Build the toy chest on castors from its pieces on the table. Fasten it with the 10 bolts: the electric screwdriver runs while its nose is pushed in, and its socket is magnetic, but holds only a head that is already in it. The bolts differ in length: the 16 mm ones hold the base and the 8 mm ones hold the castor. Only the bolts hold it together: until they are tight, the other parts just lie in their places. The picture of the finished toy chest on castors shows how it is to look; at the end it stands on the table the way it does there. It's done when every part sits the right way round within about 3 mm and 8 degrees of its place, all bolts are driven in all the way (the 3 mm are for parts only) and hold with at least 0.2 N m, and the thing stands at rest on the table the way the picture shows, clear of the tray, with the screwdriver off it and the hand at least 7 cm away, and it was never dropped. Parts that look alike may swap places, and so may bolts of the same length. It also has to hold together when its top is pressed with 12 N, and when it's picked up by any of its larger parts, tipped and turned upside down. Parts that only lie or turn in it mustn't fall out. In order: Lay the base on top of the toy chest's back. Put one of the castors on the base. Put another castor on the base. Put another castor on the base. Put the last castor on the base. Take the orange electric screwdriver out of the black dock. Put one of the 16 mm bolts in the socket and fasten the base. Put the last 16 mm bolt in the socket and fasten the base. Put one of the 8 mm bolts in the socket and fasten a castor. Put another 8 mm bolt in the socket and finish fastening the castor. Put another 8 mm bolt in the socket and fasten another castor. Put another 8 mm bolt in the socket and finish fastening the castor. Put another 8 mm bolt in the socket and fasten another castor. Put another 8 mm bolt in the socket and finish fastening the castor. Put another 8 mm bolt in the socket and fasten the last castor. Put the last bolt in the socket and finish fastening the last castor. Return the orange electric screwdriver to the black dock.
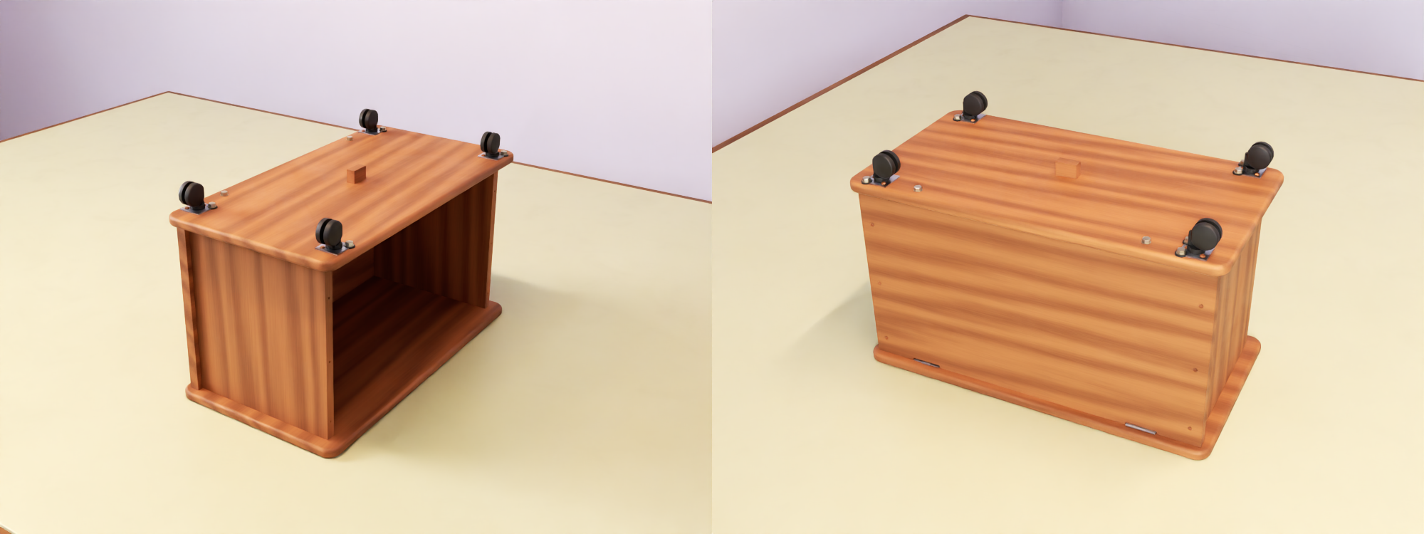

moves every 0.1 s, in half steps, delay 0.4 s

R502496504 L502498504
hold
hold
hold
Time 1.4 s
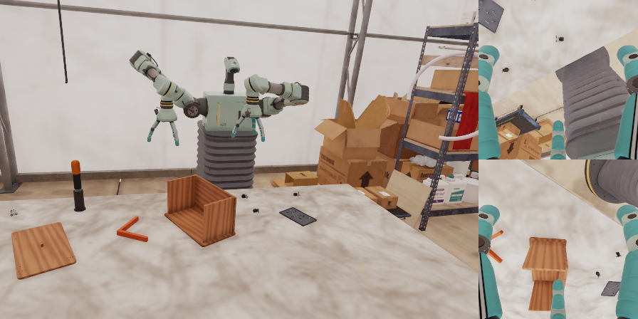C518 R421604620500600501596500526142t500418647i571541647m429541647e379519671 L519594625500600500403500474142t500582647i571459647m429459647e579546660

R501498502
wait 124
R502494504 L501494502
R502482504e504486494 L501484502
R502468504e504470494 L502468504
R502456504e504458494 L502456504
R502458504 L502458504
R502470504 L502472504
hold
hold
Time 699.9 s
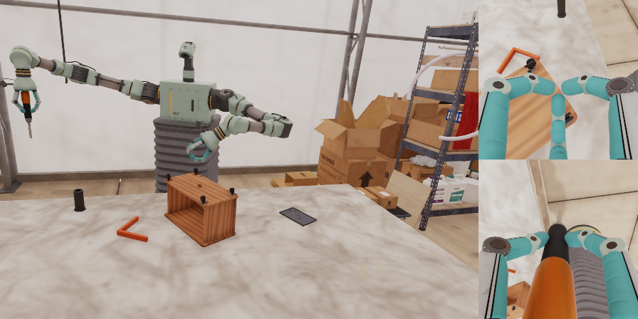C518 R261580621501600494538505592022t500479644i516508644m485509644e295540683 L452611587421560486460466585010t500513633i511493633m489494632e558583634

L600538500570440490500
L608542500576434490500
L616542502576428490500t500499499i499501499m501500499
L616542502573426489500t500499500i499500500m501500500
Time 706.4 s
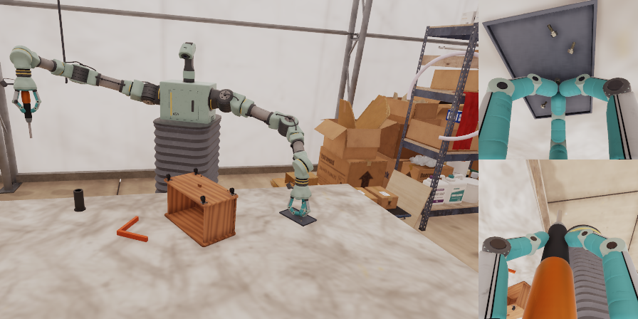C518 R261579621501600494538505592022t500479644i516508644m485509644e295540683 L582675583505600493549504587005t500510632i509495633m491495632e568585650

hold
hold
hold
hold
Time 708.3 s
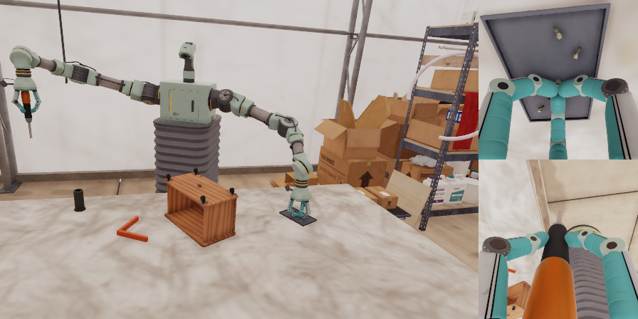C518 R261579621501600494538505592022t500479644i516508644m485509644e295540683 L582677583505600492544505590001t500508632i507496632m493495633e567586650

hold
hold
Li496503497
hold
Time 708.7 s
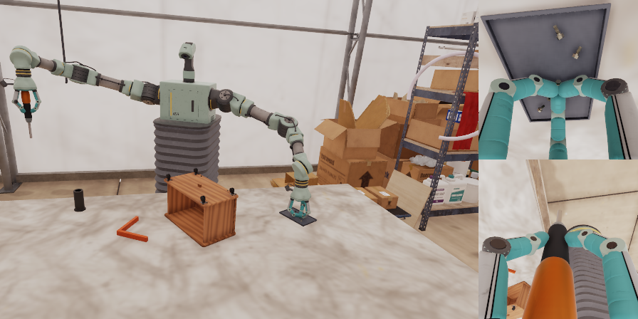C518 R261579621501600494538505592022t500479644i516508644m485509644e295540683 L582677583505600492544505590000t500508632i507496632m494496633e567586650

hold
hold
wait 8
Le496518502
hold
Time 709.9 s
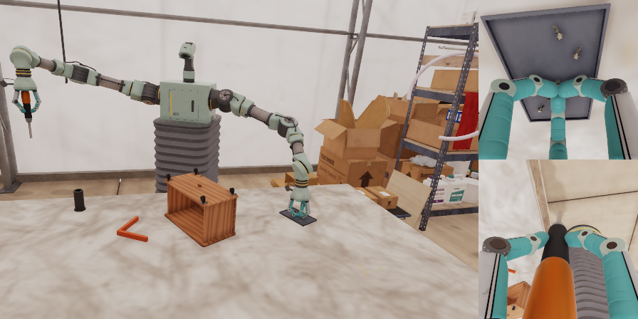C518 R261579621501600494538505592022t500479644i516508644m485509644e295540683 L582677583505600492544505590000t500508632i507496632m494496633e567586650

hold
hold
hold
hold
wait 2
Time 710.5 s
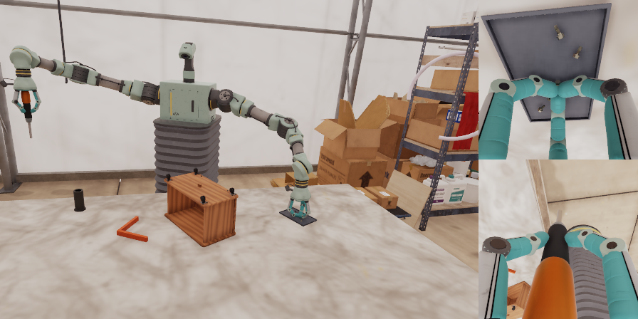C518 R261579621501600494538505592022t500479644i516508644m485509644e295540683 L582677583505600492544505590000t500508632i507496632m494496633e567587651

R511494500 L501498502
R522494495501500497500 L501494502
R545492488501498493500 L501484502
R570490481502496488500 L503470503
R596488475503496486500 L503448501
R614488472502494484500 L500424500
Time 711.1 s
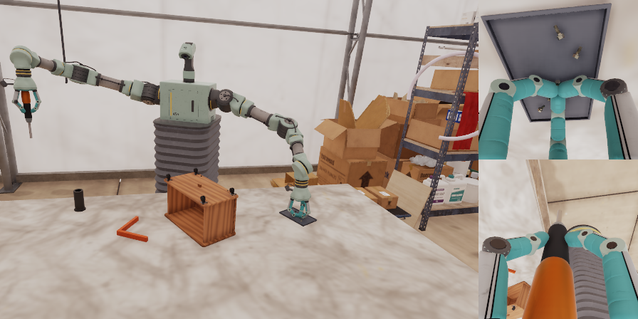C518 R261579621501600494538505592022t500479644i516508644m485509644e295540683 L582677583505600492544505590000t500507632i507496632m494496633e567588651

R626488469503494481500 L496402500500502500500
R632490469502494480500 L493384499500506500500i496504497
R635490465502494478500 L483384501501518502500
R637492464502494478500 L473394503502532504500
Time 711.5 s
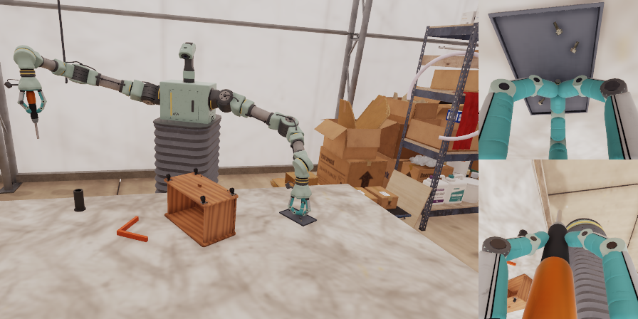C518 R272579618507600496537502593022t500479644i516508644m485509644e295540682 L582673583505600492544505590000t500507632i507496632m494496633e568586652

R638492462503494477500 L454416504500552506500
R638490462503494477500 L439440504501572508500
R637490460503494477500 L424458504499588509500
R635490461502494478500i468481474 L415466505498596510500
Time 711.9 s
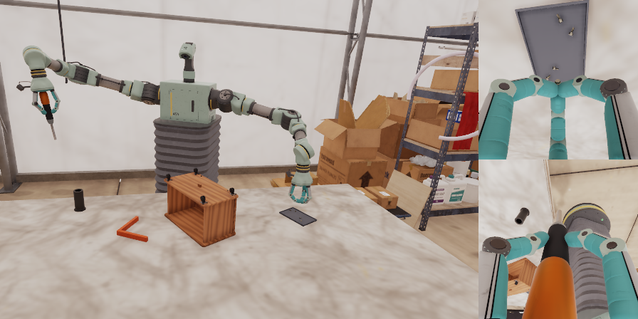C518 R291578613517599497534497594022t500479644i516508644m485509644e296541681 L581656583505600492548505588000t500507632i507496632m494496633e571578655

R635492461502494478500 L410470507493600509500
R635492461502494478500 L408472508491602510500
R636490463502496478500 L407472506487602510500
R636486463502496478500 L409470505485602511500
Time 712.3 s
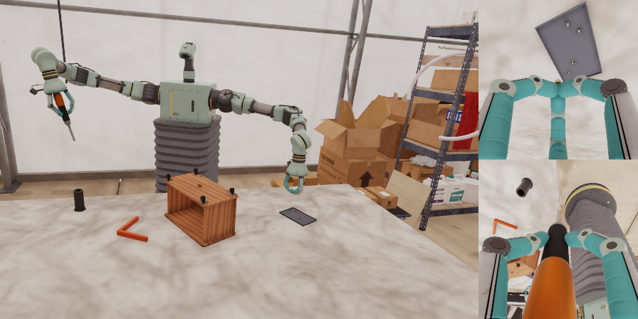C518 R312577607528596500530491595022t500479644i516508644m485509644e297542675 L572647583498600492575507565000t500507632i507496632m494496633e572573657

R634486463500496478500 L409470505482602510500
R636486463500494478500 L410468507480602510500
R636488463499494477500 L408470508478602509500
R638490462501494476500 L405472507476602510500
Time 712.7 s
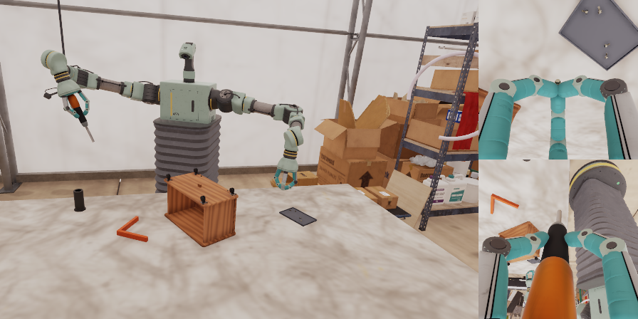C518 R333576601538593502526487596022t500479644i516508644m485509644e300544667 L557643583489599490597513518000t500507632i507496632m494496633e573572658

R636490463501494476500 L405472505473600509500
R634490463502496478500 L404472503471600508500
R634490462500496478500 L408472502468598507500
R635492461500496478500 L408472504466598508500
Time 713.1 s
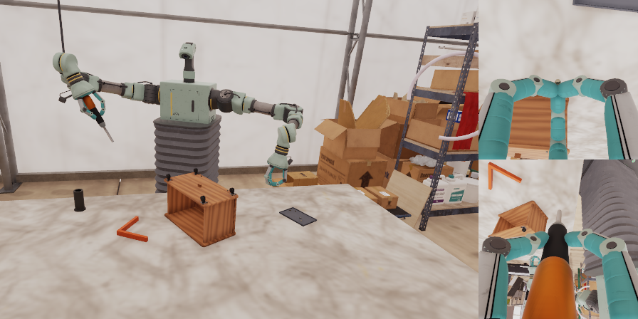C518 R354575595548588504522484596022t500479644i516508644m485509644e305547657 L543639583479597489592516465000t500507632i507496632m494496633e573571658

R638492462499496477500 L409472505464596508500
R641492463499494477500 L410472507460596508500
R635492465500496478500 L410470507458594509500
R627494471500496478500 L411470509456594508500
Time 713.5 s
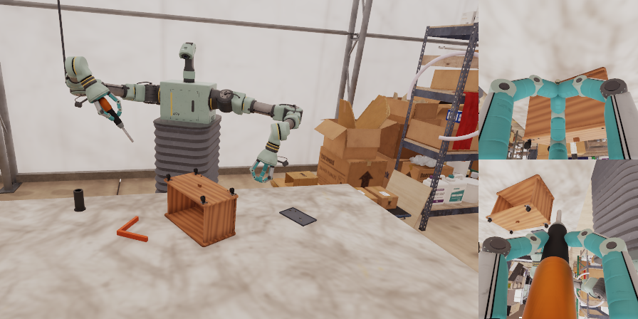C518 R375574589557582506517481597022t500479644i516508644m485509644e313550646 L529635583469594488562511422000t500507632i507496632m494496633e573572657

R613504481499498483500 L408470508454594509500
R598514490500498485500 L408472508451592507500e487512473
R579526497 L405472507449590508500
R560532503 L403474506447588507500
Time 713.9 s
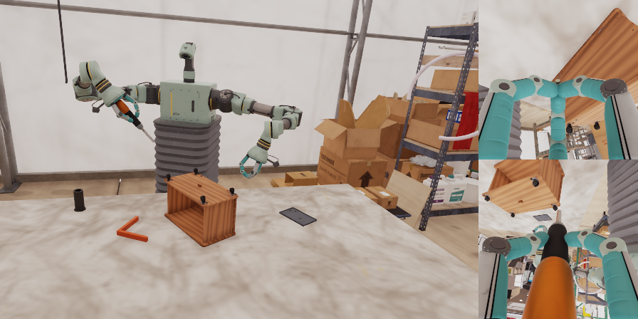C518 R396573583566575508512479597022t500479644i516508644m485509644e323555636 L515631584460591488517494402000t500507632i507496632m494496633e572573655

R544532506 L404472508445588508500
R529526507 L405472507442586507500
R518514506 L406472509440586506500
L407474506438584507500
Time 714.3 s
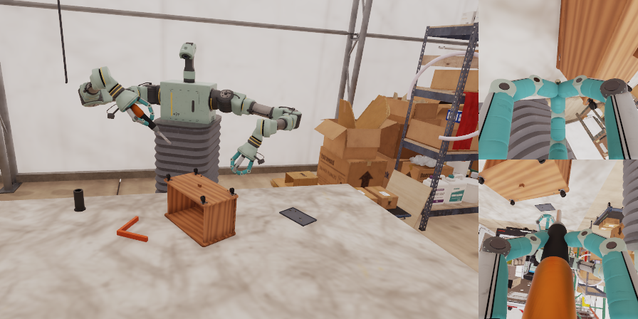C518 R411575581571570509510478597022t500479644i516508644m485509644e331559630 L501627584450586487471469409000t500507632i507496632m494496633e570575652

L407474506436582507500
L408474504436580507500
L409474505433578506500
L407474506431576505500
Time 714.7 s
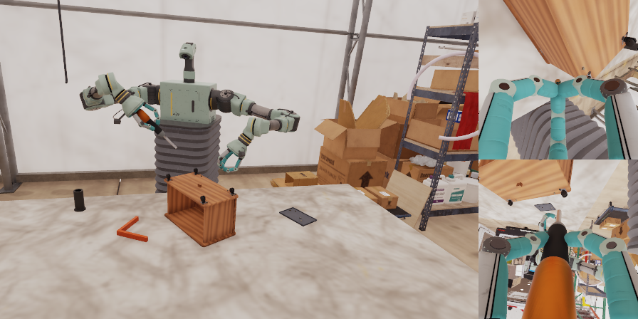C518 R416580581571570509510478597022t500479644i516508644m485509644e334563628 L487624585442580487438446444000t500507632i507496632m494496633e568578647

L408474508427574507500
L408474508425574507500
L409474505424572506500
Ri468482474 L408472504424570506500
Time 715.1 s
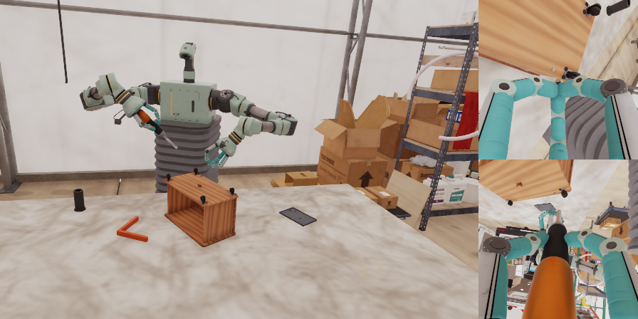C518 R417580581571570509510478597022t500479644i516508644m485509644e334563628 L473620585434574487426433494000t500507632i507496632m494496633e564582642

L415472503428562504500
L421474503433554506500
L437480505446542505500
L454484504460530504500
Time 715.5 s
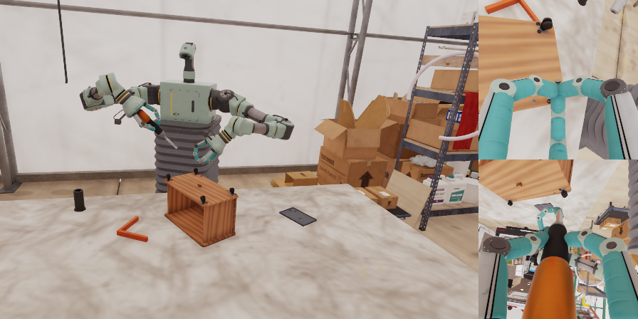C518 R417580581571570509510478597022t500479644i516508644m485509644e334563628 L459616586427567487436439546000t500507632i507496632m494496633e559585636

L472488505475518502500
hold
L493496503494504500500
L497496503
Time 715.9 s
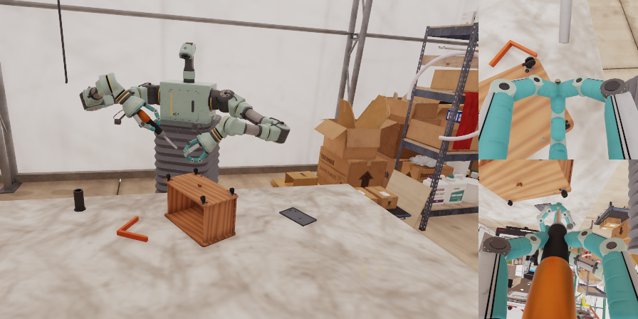C518 R417580581571570509510478597022t500479644i516508644m485509644e334563628 L448613586422561487455459579000t500507632i507496632m494496633e553589630

Li497505497
hold
hold
hold
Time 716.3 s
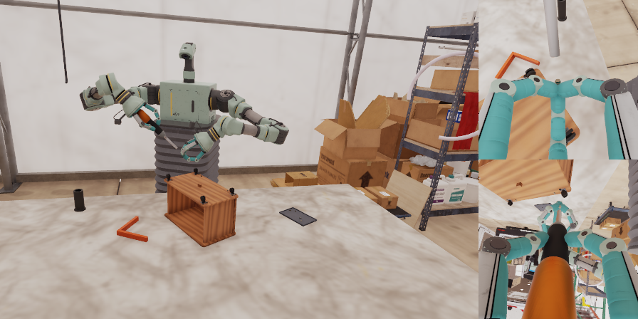C518 R417580581571570509510478597022t500479644i516508644m485509644e334563628 L445612586421559486460466585000t500507632i507496632m494496633e552589629

hold
hold
hold
Rm531480473
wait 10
R500500504m532481472
R504504505
R509512507
R516518508498500501500
R516520508
R516518506
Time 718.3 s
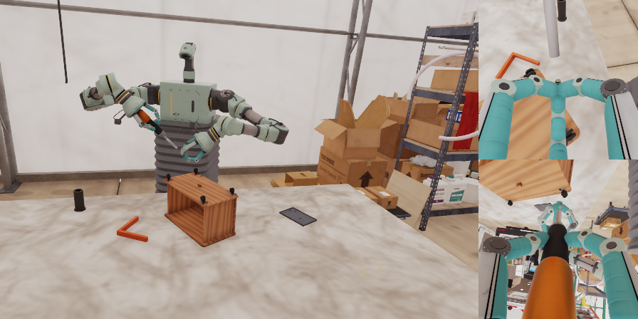C518 R417580581571570509510478597022t500479644i516508644m485509644e334563628 L445612586420559486460466585000t500508632i507496632m494496633e552589629

R513514505
R509508507
R507504506
R504502505
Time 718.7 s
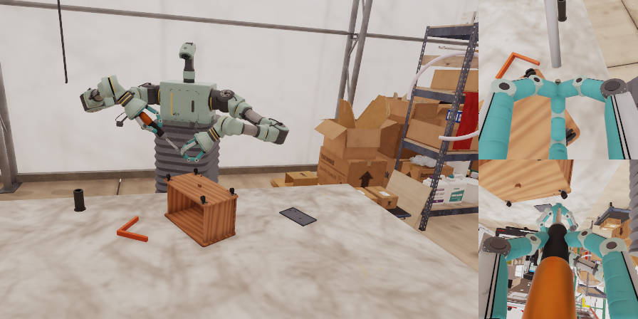C518 R419583582571570509510478597022t500479644i516508644m485509644e334565628 L445612586420559486460466585000t500508632i507496632m494496633e552589629

R504502505
R504502505
R506502504
R506502504
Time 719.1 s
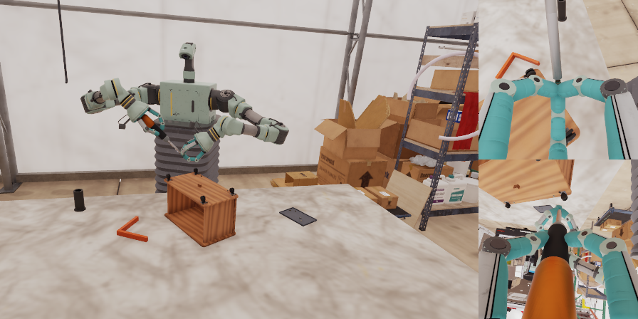C518 R421585582571570508510478597022t500479644i516508644m485509644e335567627 L445612586420559486460466585000t500508632i507496632m494496633e552589629

R506504504
R505502507m532481473
R507504506
R507504506i467483473
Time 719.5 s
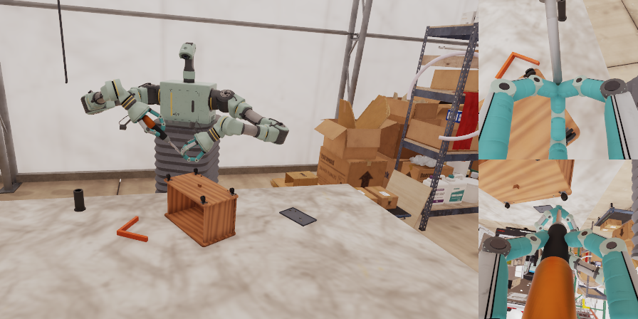C518 R421586582571570508510478597022t500479644i516508644m485509644e335567627 L446612586420559486460466585000t500507632i507496632m494496633e552590629

R507506506
R509506505
R509506505
R509506505
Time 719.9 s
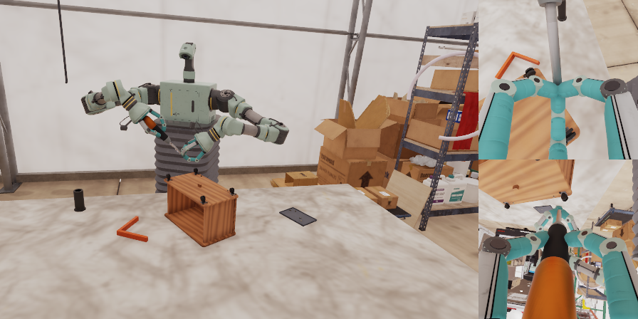C518 R422586582571570508510478597022t500479644i516508644m485509644e336568627 L446612586421559486460466585000t500507632i506495632m494496633e552589629

hold
R505504507 Li497504497
hold
hold
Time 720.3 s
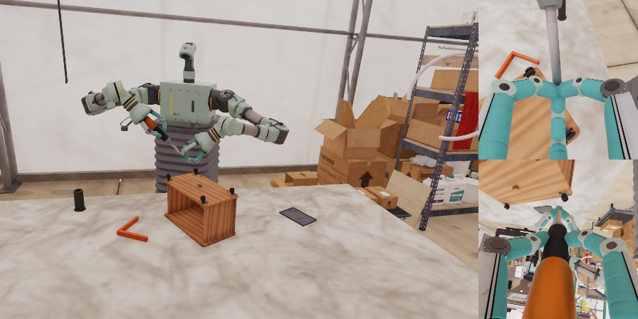C518 R423587582571570508510479597022t500479644i516508644m485510644e336568627 L446613586421559486460465585000t500507632i506495632m494496633e552590629

hold
hold
Re502484499
hold
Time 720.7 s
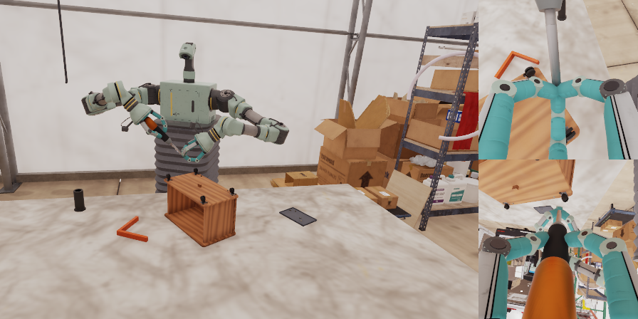C518 R423587582571570508510479597022t500479644i516508644m485509644e336569627 L446613586421559486460465585000t500506632i505495632m494496632e552590629

L496494502
L499500503
L504506505
L508508503
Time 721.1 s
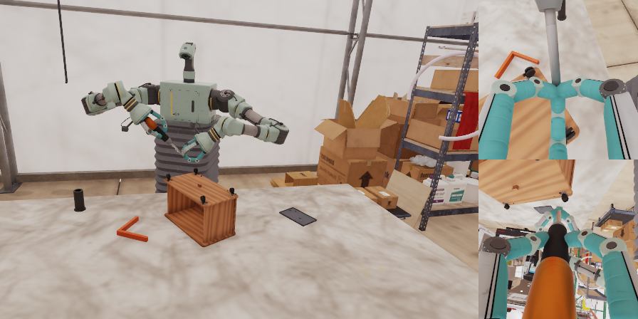C518 R423588582571570508510479597022t500479644i516508644m485510644e336568627 L446613586421559487460465585000t500506632i505495632m494496632e552589629

L510506502t500499499i499503498m502502498
L510508504t500502500i502502500m499500499
R500496504 L515512505t500506501i506499501m495497500
L520520507t500506501
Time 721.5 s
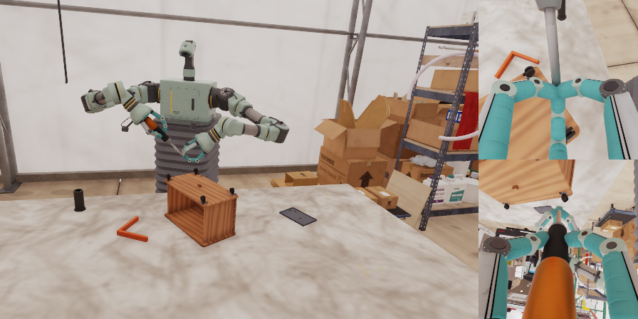C518 R423588582571570508510479597022t500479644i516508644m485510644e335566627 L446613586421559486460466585000t500506632i505495632m494496632e552588630

L525524507i505498501
L525524507
L520518507
hold
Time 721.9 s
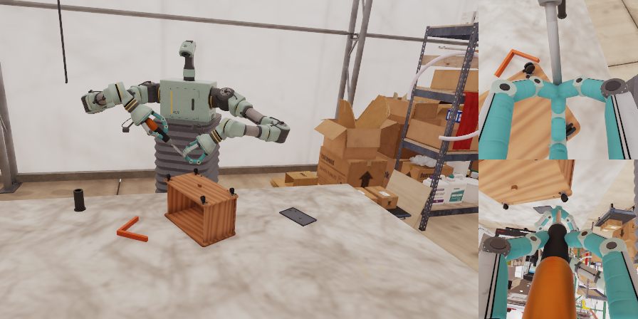C518 R424588583571570508510478597022t500479644i516508644m485510644e336567627 L448615586420559486460466585000t500508632i506496632m493496632e554589632

hold
hold
hold
hold
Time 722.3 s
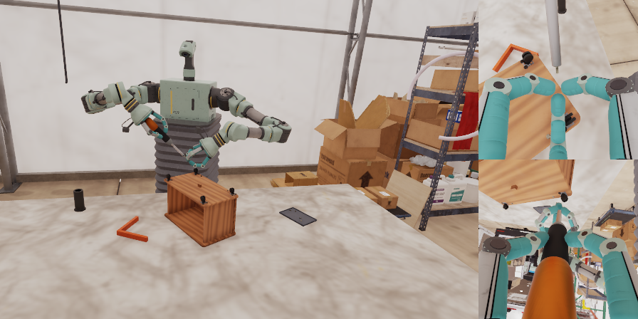C518 R424588583571570508510478597022t500479644i516508644m485510644e336567627 L452619587420559486460466585009t500513633i511494633m489494632e556589635

Ri468482473
hold
hold
hold
hold
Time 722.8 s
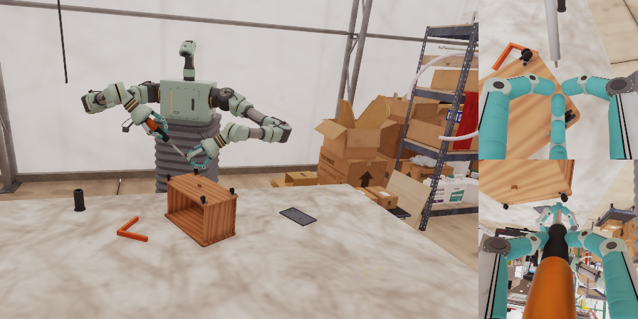C518 R424588583571570508510478597022t500479644i516508644m485510644e336567627 L452619587420559486460466585010t500513633i511494633m489494632e557589636

hold
hold
hold
hold
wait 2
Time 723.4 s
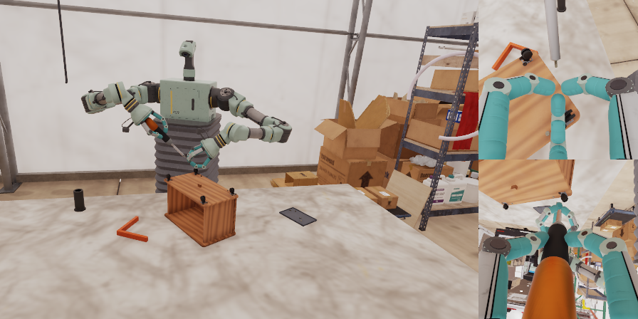C518 R424588583571570508510478597022t500479644i516508644m485510644e336567627 L453619587420559486460466585010t500513633i511494633m489494632e557589636

hold
hold
hold
hold
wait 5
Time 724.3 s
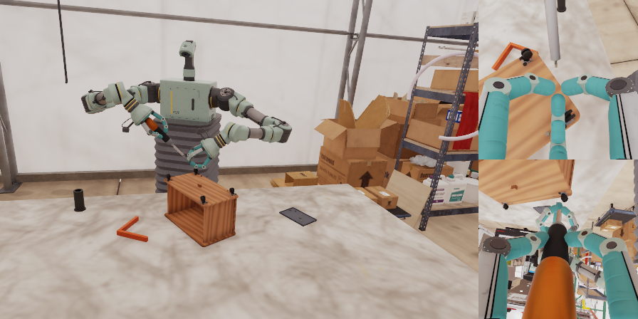C518 R424588583571570508510478597022t500479644i516508644m485510644e336567627 L453619587420559486460466585010t500513633i511494633m489494632e557589636

hold
hold
Ri467483473
hold
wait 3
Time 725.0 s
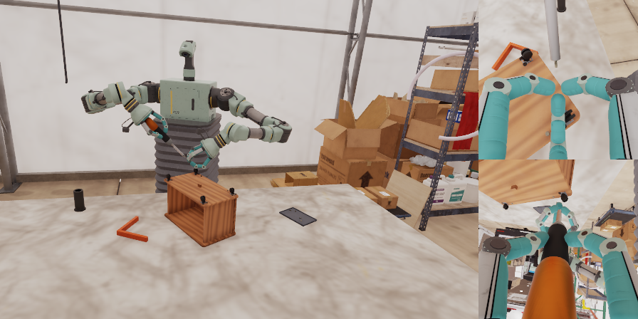C518 R424588583571570508510478597022t500479644i516508644m485510644e336567627 L453619587420559486460466585010t500513633i511494633m489494632e557589636

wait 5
Rm531480472
hold
hold
hold
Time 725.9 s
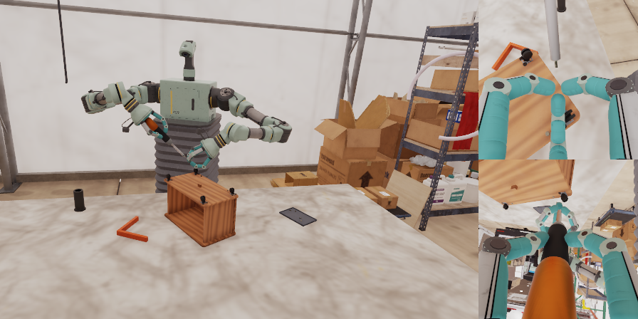C518 R424588583571570508510478597022t500479644i516508644m485510644e336567627 L453619587420559486460466585010t500513633i511494633m489494632e557589636

hold
hold
hold
hold
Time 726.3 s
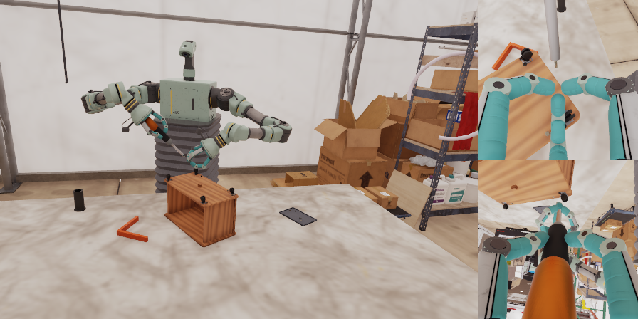C518 R424588583571570508510478597022t500479644i516508644m485509644e336567627 L453619587420559486460466585010t500513633i511494633m489494632e557589636

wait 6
R497488503 L499490503
R497480503 L499482503
R497468503 L499470503
R498460505 L499462503
R500458504 L497460503
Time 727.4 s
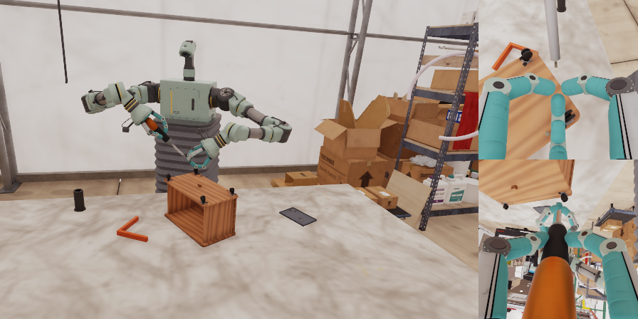C518 R424588583571570508510478597022t500479644i516508644m485509644e336567627 L453619587420559486460466585010t500513633i511494633m489494632e557589636

R500462504 L496464502
R500472504i468482473
L497484503
L497492503
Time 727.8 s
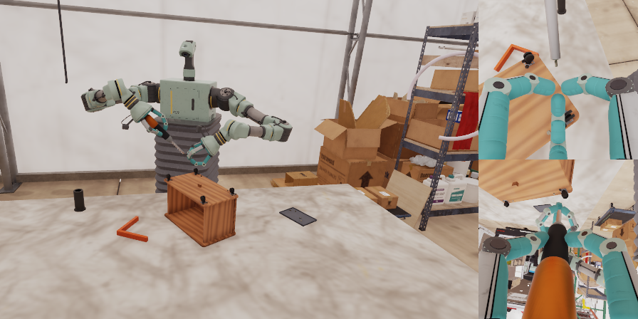C518 R424584583571570508510478597022t500479644i516508644m485509644e336565627 L453616587420559486460466585010t500513633i511494633m489494632e557588635

L497494503
hold
hold
hold
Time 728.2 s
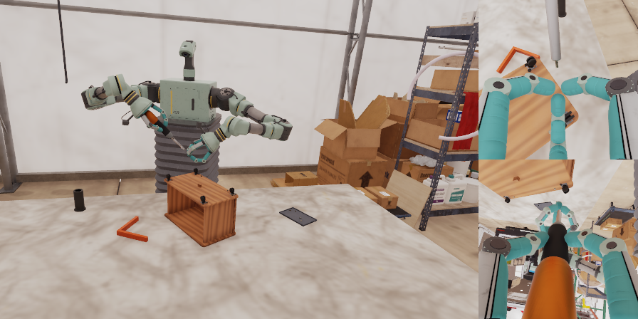C518 R424581583571570508510478597022t500479644i516508644m485509644e336562627 L452612587420559486460466585010t500513633i511494633m489494632e557586634

hold
B500499504
B500499512
B499498521
B499497529
B499495536
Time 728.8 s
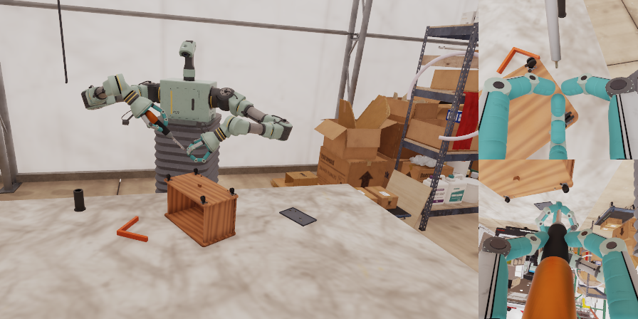C518 R424581583571570508510478597022t500479644i516508644m485509644e336562627 L452612587420559486460466585010t500513633i511494633m489494632e557586634

B499495544
B498494551
B498493558
B498492565
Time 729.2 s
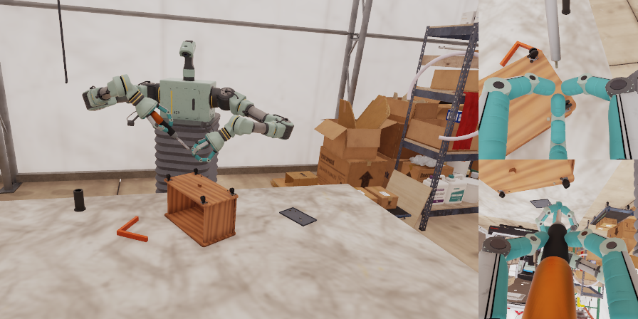C518 R431581583570570513504478598022t500479644i516508644m485509644e340562622 L459612588421559481455466582010t500513633i511494633m489494632e559586641

B498492571
B498491576
B498490580
B498490584
